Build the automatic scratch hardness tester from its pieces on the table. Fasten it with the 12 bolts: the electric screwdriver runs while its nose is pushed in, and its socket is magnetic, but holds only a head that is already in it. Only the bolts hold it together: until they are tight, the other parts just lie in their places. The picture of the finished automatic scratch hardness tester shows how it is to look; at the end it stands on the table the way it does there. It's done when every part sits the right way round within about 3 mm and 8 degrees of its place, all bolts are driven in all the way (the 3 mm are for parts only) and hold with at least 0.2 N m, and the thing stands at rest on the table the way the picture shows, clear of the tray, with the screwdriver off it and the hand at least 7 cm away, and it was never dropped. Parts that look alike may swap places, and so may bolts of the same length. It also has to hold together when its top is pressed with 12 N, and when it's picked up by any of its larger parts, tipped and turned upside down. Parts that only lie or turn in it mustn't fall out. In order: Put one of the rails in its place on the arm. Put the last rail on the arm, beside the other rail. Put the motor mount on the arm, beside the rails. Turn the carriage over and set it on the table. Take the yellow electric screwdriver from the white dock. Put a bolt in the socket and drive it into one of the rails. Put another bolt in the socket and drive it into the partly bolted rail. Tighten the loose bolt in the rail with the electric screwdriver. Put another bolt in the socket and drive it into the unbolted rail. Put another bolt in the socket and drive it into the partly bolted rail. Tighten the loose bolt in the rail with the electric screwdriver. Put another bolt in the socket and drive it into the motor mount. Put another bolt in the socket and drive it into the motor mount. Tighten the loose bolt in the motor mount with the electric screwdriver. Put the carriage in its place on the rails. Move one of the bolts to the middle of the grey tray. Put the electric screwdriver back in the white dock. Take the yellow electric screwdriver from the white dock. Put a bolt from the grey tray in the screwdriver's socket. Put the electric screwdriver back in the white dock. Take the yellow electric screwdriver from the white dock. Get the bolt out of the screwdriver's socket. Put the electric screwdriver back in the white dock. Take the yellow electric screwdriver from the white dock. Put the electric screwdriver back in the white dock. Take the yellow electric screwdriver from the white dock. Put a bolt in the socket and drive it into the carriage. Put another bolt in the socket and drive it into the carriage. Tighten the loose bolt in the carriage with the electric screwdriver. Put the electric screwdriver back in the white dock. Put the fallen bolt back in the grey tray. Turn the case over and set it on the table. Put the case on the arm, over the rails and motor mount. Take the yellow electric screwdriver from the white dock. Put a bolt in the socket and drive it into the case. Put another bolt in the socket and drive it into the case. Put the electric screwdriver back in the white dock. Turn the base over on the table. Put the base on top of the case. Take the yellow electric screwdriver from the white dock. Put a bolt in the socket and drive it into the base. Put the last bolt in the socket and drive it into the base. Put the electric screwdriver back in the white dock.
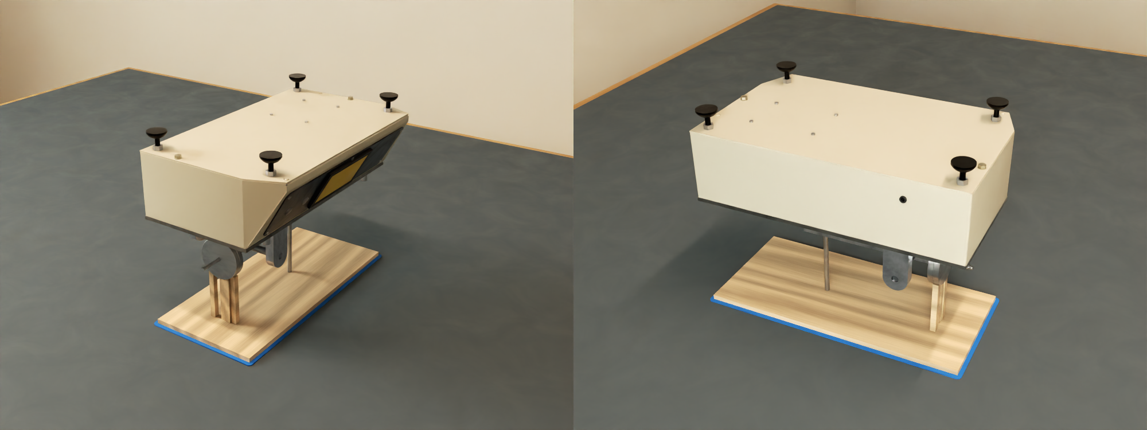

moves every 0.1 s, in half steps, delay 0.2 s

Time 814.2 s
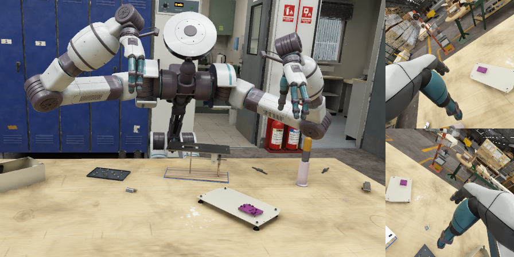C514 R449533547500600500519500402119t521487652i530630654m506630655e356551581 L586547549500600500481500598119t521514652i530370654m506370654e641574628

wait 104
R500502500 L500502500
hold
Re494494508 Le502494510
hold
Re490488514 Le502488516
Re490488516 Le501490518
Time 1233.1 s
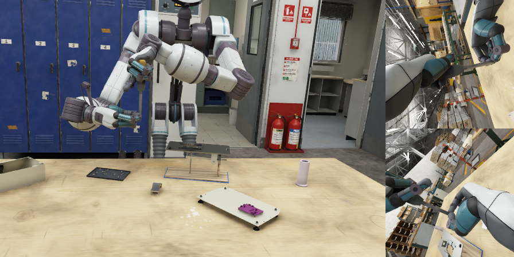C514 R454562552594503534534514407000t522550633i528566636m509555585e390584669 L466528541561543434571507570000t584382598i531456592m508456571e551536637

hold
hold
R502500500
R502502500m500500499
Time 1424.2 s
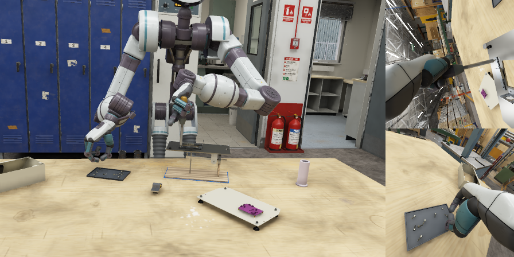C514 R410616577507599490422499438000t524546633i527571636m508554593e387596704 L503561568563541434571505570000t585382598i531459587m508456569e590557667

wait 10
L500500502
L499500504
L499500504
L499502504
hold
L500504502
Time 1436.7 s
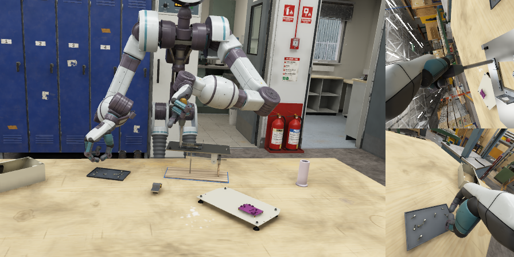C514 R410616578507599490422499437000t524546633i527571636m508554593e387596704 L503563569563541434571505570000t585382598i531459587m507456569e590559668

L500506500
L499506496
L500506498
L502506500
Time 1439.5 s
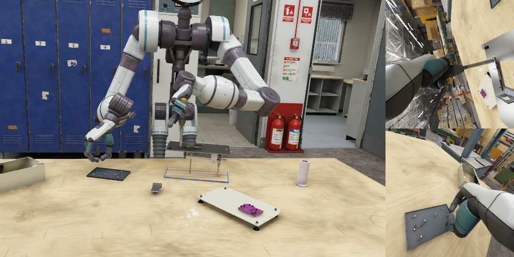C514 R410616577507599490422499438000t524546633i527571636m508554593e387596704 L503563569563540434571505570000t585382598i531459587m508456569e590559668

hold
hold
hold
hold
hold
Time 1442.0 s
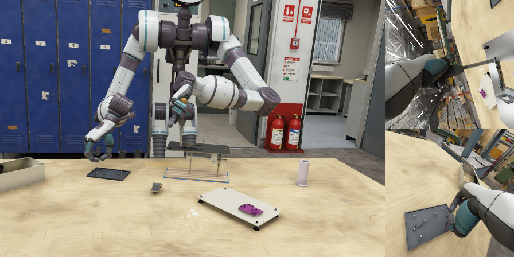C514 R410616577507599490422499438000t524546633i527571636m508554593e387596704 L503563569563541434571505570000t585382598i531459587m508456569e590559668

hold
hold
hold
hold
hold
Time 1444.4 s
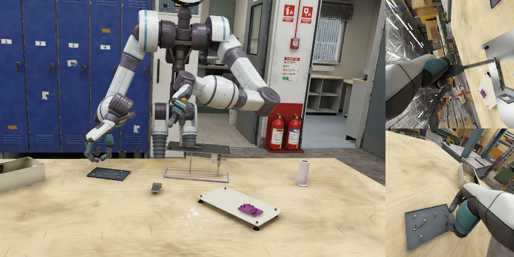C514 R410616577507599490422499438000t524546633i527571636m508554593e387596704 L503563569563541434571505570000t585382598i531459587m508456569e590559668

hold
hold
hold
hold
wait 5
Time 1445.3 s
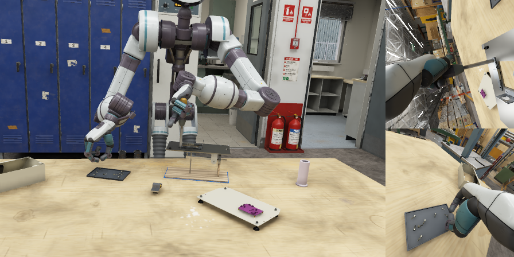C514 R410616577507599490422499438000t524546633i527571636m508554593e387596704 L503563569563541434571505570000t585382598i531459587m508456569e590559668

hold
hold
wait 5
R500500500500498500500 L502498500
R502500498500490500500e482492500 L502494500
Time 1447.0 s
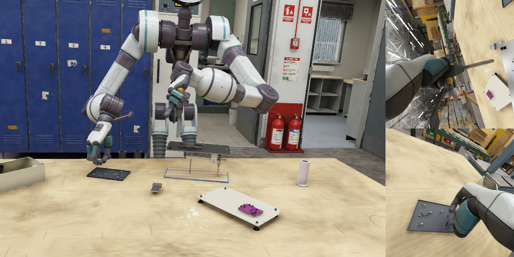C514 R413618575510599496461500408000t524546633i527571636m508554593e369587705 L498551565563540434571505570000t585382598i531459587m508456569e585554660

R508508489499434496500 L431450448
R509508487501434496500 L428452449502502502500
R509506487501434496500 L428450449e427462455
R509508487501434496500 L432452450
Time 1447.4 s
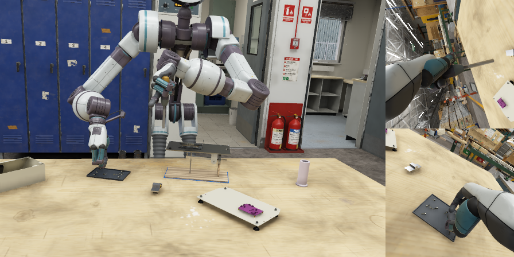C514 R415620573511599501508500400000t524546633i527571636m508554593e353575700 L484540554563540434571505571000t585382598i531459587m508456569e569548649

R508508489501436496500 L441458456
R508512489501444496500 L457472469
R508516491501456496500 L475482483
R507520497500472498500 L491490492
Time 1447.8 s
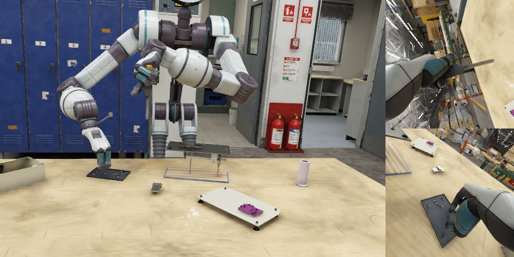C514 R417622571509599507553501415000t524546633i527571636m508554593e345563689 L470531544563541434571504571000t585382598i531459587m508456569e554540640

R504520501500484498500
R502514500
R500510500
L498500502
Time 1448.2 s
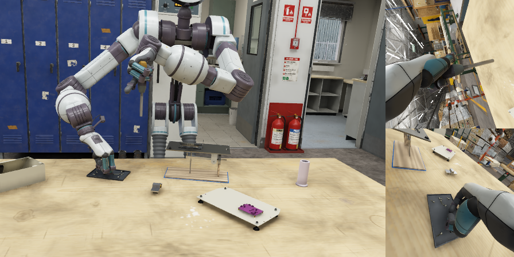C514 R418626570508599509571500430000t524546633i527571636m508554593e347562684 L466528541563541434571505570000t585382598i531459587m508456569e550538638

hold
hold
hold
hold
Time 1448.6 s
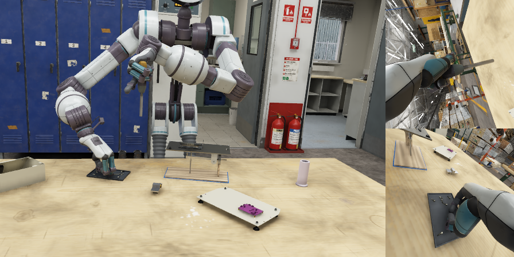C514 R418627570509599509571500430000t524546633i527571636m508554593e348563684 L466528541562541434571505570000t585382598i531459587m508456569e550538638

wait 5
R500500500
R500502500
R500504500
R500504500
R500504500
hold
Rt500502500i500498500
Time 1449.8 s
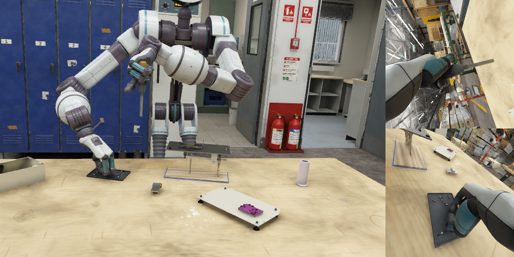C514 R418627570509599509571500430000t524546633i527571635m508554593e348563684 L466528542562541434571505570000t585382598i531459587m508456569e550538638

Rt500504500i501495500
hold
Rt500504500 L500498500
R500504502t500499500i499500500
Rt500502499i500498499m500500498
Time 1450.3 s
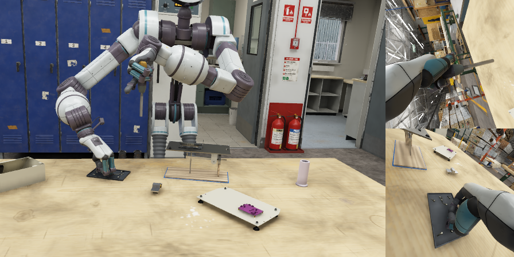C514 R418628570509599509571500430000t524549633i528567635m508554593e348563684 L466528541562541434571505570000t585382598i531459587m508456569e550538638

Rt501503498i501496498m500499496
hold
Rm500500496
Ri500497499m500500496
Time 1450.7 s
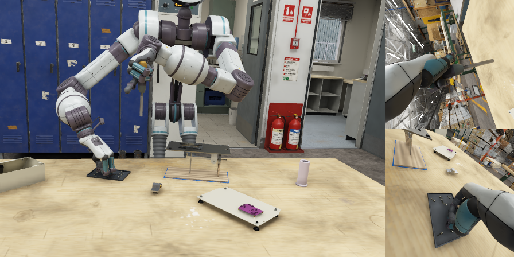C514 R418628570509599509571500430000t524549632i528566635m508554590e348563684 L466528541562541434571505570000t585382598i531459587m508456569e550538638

Rm500500496
Rm500500496
Rm500500496
Rm500500496
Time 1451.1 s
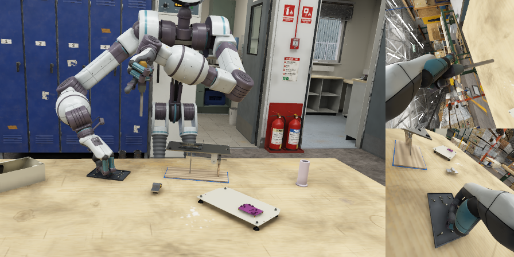C514 R418628570509599509571500430000t524549632i528566635m508554586e348563684 L466528541562541434571505570000t585382598i531459587m508456569e550538638

Rm500500496
Rm500501497
hold
Rm500502498
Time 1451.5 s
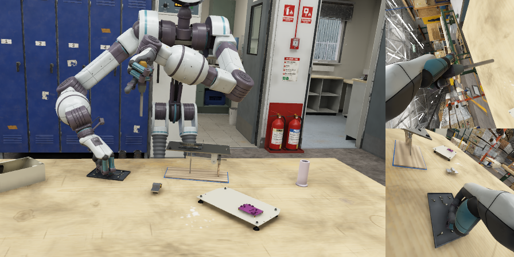C514 R418628570509599509571500430000t524549632i528566635m509554581e348563684 L466528541562541434571505570000t585382598i531459587m508456569e550538638

hold
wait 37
R500498500
R500490500500502500500
R500482502500514500500
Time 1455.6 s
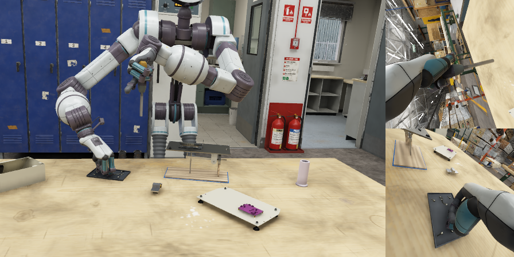C514 R418628570509599509571500430000t524549632i528566635m509556578e348563684 L466528541562541434571505570000t585382598i531459587m508456569e550538638

R499478504500526500500t500504498
R500484508500540500500
R500492510500554502500e503524545
R502498511500562502500
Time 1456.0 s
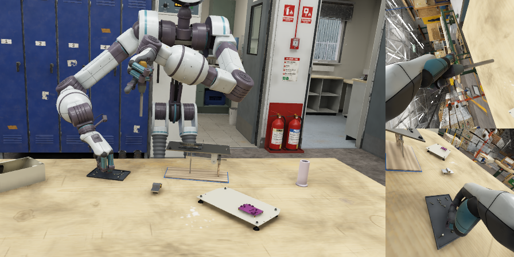C514 R418624570510599508561500421000t524549633i528565635m509556578e346562686 L466528541562541434571505570000t585382598i531459587m508456569e550538638

R502498511498564502500
R502498511498564502500
R502500511500566502500
R502500509500566502500
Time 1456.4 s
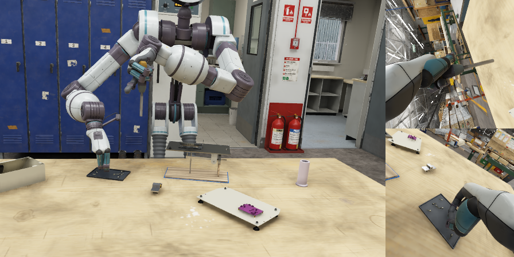C514 R418623572512599503521500402000t524549633i528565635m509556578e349569695 L466528541562541434571505570000t585382598i531459587m508456569e550538638

R504502511500566502500
R504504511500564502500
R504502509499564504500
R504500509501566504500
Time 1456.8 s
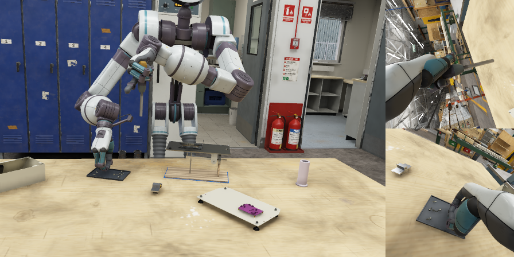C514 R418623574513599497474501403000t524549633i528565635m509556578e363583703 L466528541562541434571505570000t585382598i531459587m508456569e550538638

R504500509501566504500
R504500509502566502500
R504502509502566502500
R505502507504564503500e590524468
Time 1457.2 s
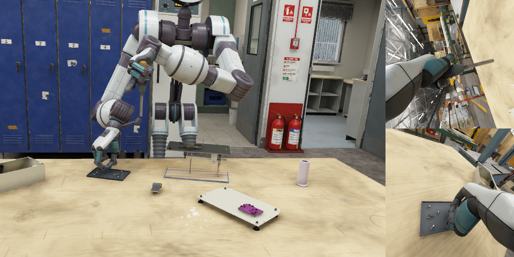C514 R418623576510599492433501426000t524550633i528565635m509556578e383594704 L466528541563541434571505570000t585382598i531459587m508456569e550538638

R507506507503558505500
R505510505503546505500
R505514505502534502500
R502516502502518502500
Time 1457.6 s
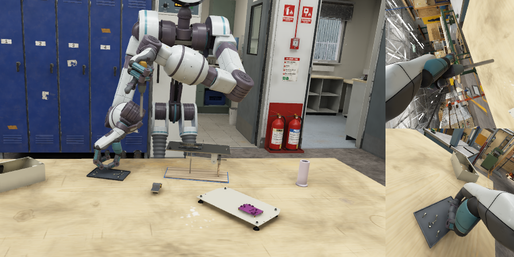C514 R419624577506599489408501462000t524550633i528565635m509556578e402600700 L466528541563541434571505570000t585382598i531459587m508456569e550538638

R502518502502506502500
R500514502
R502508500
R502504500
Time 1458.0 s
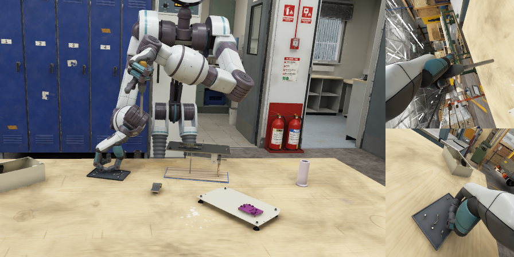C514 R419627577504599489404500473000t524550633i528565635m509556578e409601698 L466528541562541434571505570000t585382598i531459587m508456569e550538638

Rt501503499
Rt500501500i500499500
Rt500499500i500501500
hold
Rt500498500
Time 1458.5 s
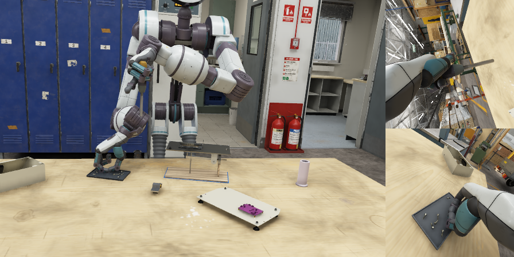C514 R419628577503599489404500473000t524550633i528565635m509556578e409601698 L466528541562541434571505570000t585382598i531459587m508456569e550538638

Ri500502500
Rt500496500i499504500
Rt500492501i499509501m500499504
Rt500491501i498509501m500499507
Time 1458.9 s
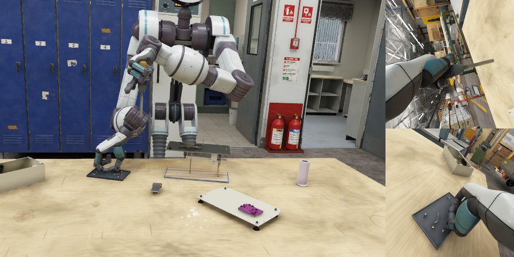C514 R419628578503599489404500473000t524549632i528566634m509556578e409601698 L466528541562541434571505570000t585382598i531459587m508456569e550538638

Rt500492502i498509502m500500507
Rt500494502m500500508
R500498500m500500507
R500494500500498500500t500502501i500499501m500499507
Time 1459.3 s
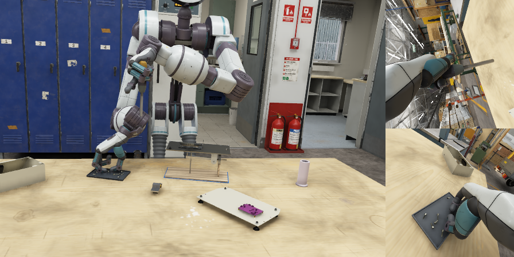C514 R419628578503599489404500473003t524541632i527574635m509555584e409601698 L466528541562541434571505570000t585382598i531459587m508456569e550538638

R498486498500488500500t500506500i501495500
R499480496500474500500e458492506
R497482495500456500500t500501499i500499499
R497488493500442498500t500502499i500498499m500500498
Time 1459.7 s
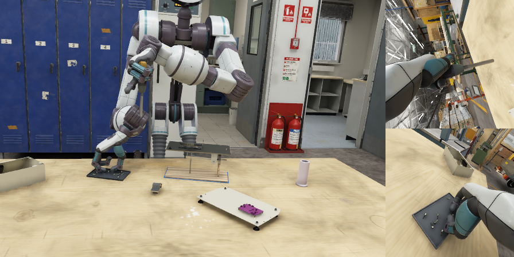C514 R419626577504599489405500469003t524541634i526575636m509554592e408601699 L466529541562541434571505570000t585382598i531459587m508456569e550538638

R498490491500436498500t500504498i500496498m500499496
R498490491498434498500e400470519
R498492489498432498500m500500496
R498492489498432498500t500502500i500498500m500500496
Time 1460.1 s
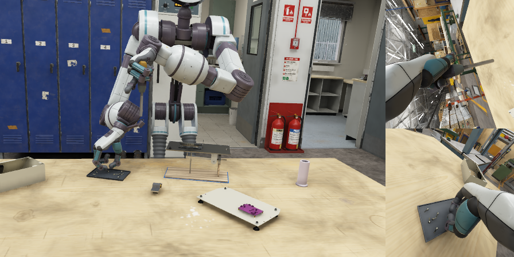C514 R419623576507599492423500436000t524545632i527572635m509554591e393597702 L466528541562541434571505570000t585382598i531459587m508456569e550538638

R498492491499432496500t500498502i500502502m500500503
R497492493501432496500m500500503
R498492491501432496500
R498490489499432496500m500501503
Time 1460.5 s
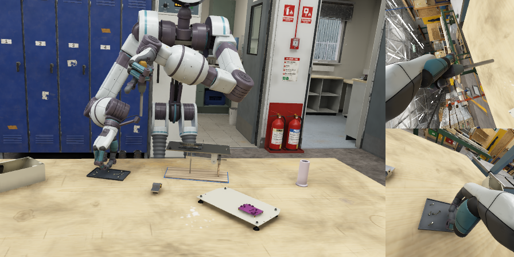C514 R419622574510599496462500407000t524548632i528569634m509554587e372589703 L466528541562541433571505570000t585382598i531459587m508456569e550538638

R498490489499432496500
R498492489501432496500
R500490488501432496500
R500490490501432496500
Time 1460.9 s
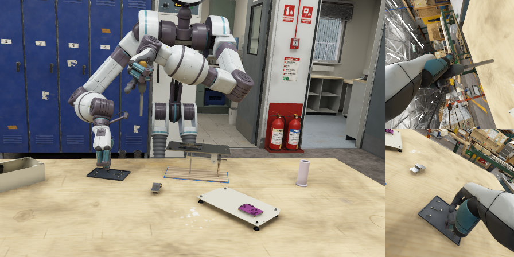C514 R419621573510599502511501401000t524546633i528571635m509554592e354575698 L466528541562541434571505570000t585382598i531459587m508456569e550538638

R498490489501432496500
R498492489501432496500
R500492490501432496500
R500492490500432498500
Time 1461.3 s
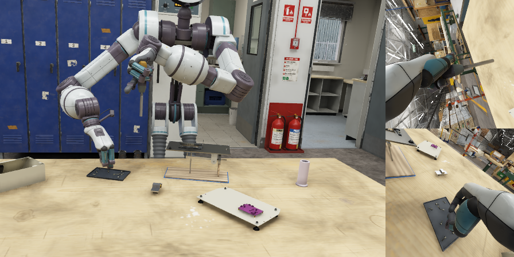C514 R419619571508599507557501418000t524546633i528571635m509554593e345562687 L466528541563541434571505570000t585382598i531459587m508456569e550538638

R500490490500434498500
R500490490502440498500
R502492492502454498500
R501494494502468500500
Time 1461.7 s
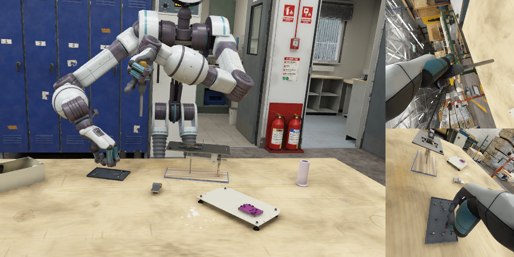C514 R419618569505599510589500454000t524546633i528571635m509554593e348558676 L466528541563541434571505570000t585382598i531459587m508456569e550538638

R500496498502482500500
hold
hold
hold
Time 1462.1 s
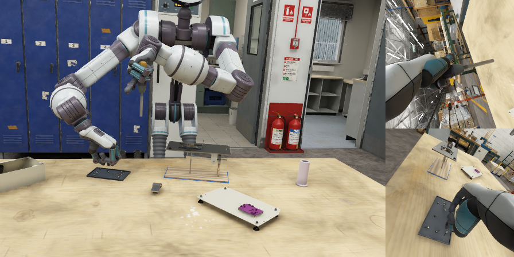C514 R419617568502599511598500478000t524546633i528571635m509554593e352557668 L466528541563541434571505570000t585382598i531459587m508456569e550538638

hold
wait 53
R499504506500502500500t500497500i499503500
R499512514500504500500
R499526526498506500500t500497500
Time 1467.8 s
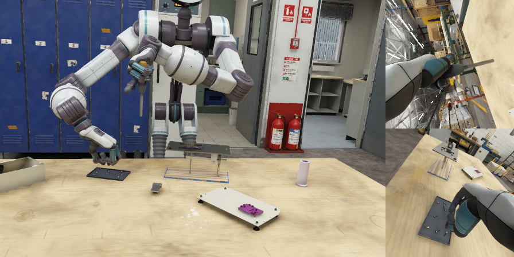C514 R419617568502599512598500479000t524546633i528571636m509554593e352557668 L466528541562541434571505570000t585382598i531459587m508456569e550538638

R501538535498508500500
R501540535500508500500
R500534522500506500500
R500524510500504500500
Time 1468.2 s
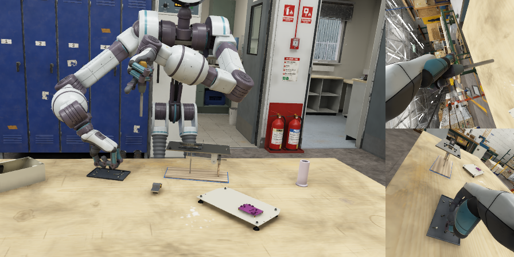C514 R419623574503599511597500474001t524543633i527574636m509554593e350559673 L466528541562541434571505570000t585382598i531459587m508456569e550538638

R501516504
R500508500
hold
hold
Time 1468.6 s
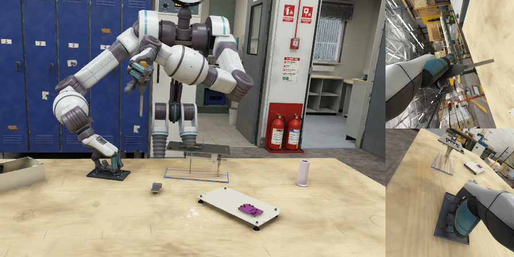C514 R419627576503599512596500472001t524543633i527574635m509554593e350561676 L466528541562541434571505570000t585382598i531459587m508456569e550538638

hold
hold
hold
hold
hold
Rt500499501
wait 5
R500504500t500498501
hold
hold
Rt500499501
Rt500504500i500496500
hold
Rt500504500i501495500
Rt500503500i501496500
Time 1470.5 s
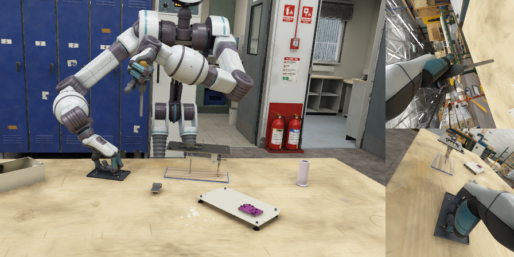C514 R419627576503599511596500472000t524543633i527573635m509554593e350561676 L466528541562541434571505570000t585382598i531459587m508456569e550538638

Rt500503501i501496501
Ri500497501
Rt500503500
Rt500500499i500499499
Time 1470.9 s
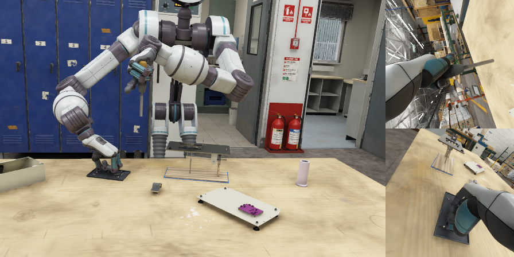C514 R419628576503599511596500472000t524548633i528567635m509554593e350561676 L466528541562541434571505570000t585382598i531459587m508456569e550538638

Rt500503498i500496498m500500497
Rt501504498i501495498m500499496
Re511516506
Rt500503499i500497499m500500496
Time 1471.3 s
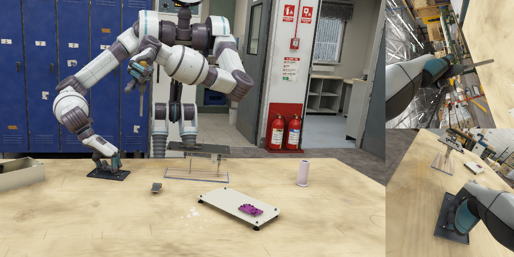C514 R419628576503599511596500472000t524549633i528566635m509554592e350561676 L466528541562541434571505570000t585382598i531459587m508456569e550538638

Rm500500496
Rm500500496
Rm500500496
hold
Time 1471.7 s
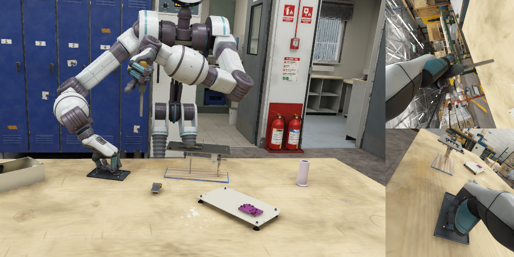C514 R419627576503599511596500471000t524549633i528565635m509554587e351563677 L466528541562541434571505570000t585382598i531459587m508456569e550538638

Rm500501498
hold
hold
hold
hold
Rt501503499
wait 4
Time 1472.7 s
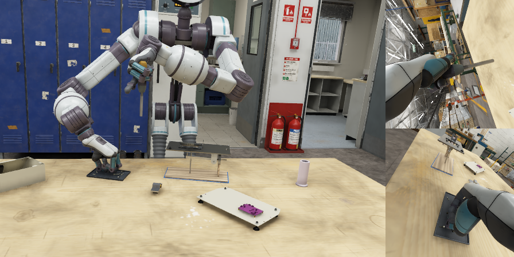C514 R419627576503599511596500472000t524549633i528565635m509555583e351563677 L466528541562541434571505570000t585382598i531459587m508456569e550538638

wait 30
R500500502
R500492502
R504480499500508500500 L498498498
R509464494500520500500
R516456491500534500500
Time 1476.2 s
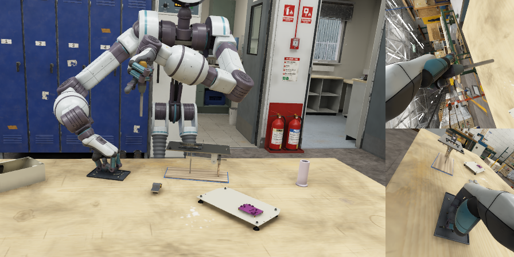C514 R419627576503599512596500472000t524549633i528565635m509555583e351562677 L466528541562541434571505570000t585382598i531459587m508456569e550538638

R523450488500546498500
R525446485507552495500
R529446479514550491500
R532444470524542482500 L500500500
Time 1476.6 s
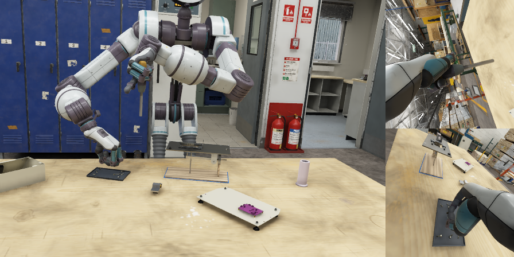C514 R422618574506599511587500450000t524549633i528565635m509555583e348561680 L466528541563541434571505570000t585382598i531459587m508456569e550538638

R535444466536534474500
R535444464541526465500
R535448466542524461500
R535448468541524459500
